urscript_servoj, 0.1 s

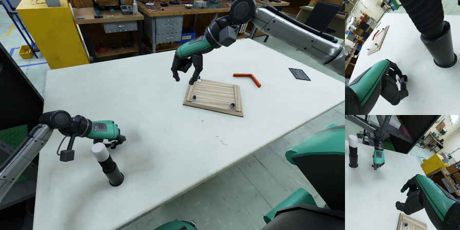R joints 77 81 -56 114 100 -67 -13, 470 -272 261, 0 0 -100, 71 70 0, 17, tips 15 24 125, 15 69 125, 7 44 74, -10 40 66, -21 39 60. L joints 46 21 -47 86 68 -73 -58, 493 1 16, 10 -2 -99, 9 100 -1, 4, tips 18 -33 107, 18 -59 108, 7 -45 63, -10 -43 56, -22 -42 51. Torso joints 234. Base. Head -27 40. Camera 134 -39 525, 59 -35 -73, -45 -89 6
servoj([1.3426, 1.4061, -0.9834, 1.9939, 1.7468, -1.1621, -0.2186]) # right
rq_move(209) # right
set_thumb([0.015, 0.024, 0.125]) # right
set_index([0.015, 0.069, 0.125]) # right
set_middle([0.007, 0.044, 0.074]) # right
set_ring([-0.010, 0.040, 0.066]) # right
set_little([-0.021, 0.039, 0.060]) # right
servoj([0.7970, 0.3740, -0.8173, 1.4938, 1.1941, -1.2656, -1.0165]) # left
rq_move(244) # left
set_thumb([0.018, -0.033, 0.107]) # left
set_index([0.018, -0.059, 0.108]) # left
set_middle([0.007, -0.045, 0.063]) # left
set_ring([-0.010, -0.043, 0.056]) # left
set_little([-0.022, -0.042, 0.051]) # left
set_torso([0.234])
set_base([0.000, 0.000, 0.0000])
set_head([-0.4727, 0.6982])

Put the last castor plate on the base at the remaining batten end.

set_index([0.015, 0.070, 0.126]) # right
set_middle([0.006, 0.043, 0.074]) # right
servoj([0.7851, 0.3603, -0.7909, 1.4741, 1.1836, -1.2672, -0.8468]) # left
rq_move(255) # left
set_thumb([0.018, -0.037, 0.103]) # left
set_index([0.019, -0.054, 0.105]) # left
set_ring([-0.011, -0.042, 0.056]) # left
set_little([-0.021, -0.042, 0.051]) # left
set_head([-0.4710, 0.6982])
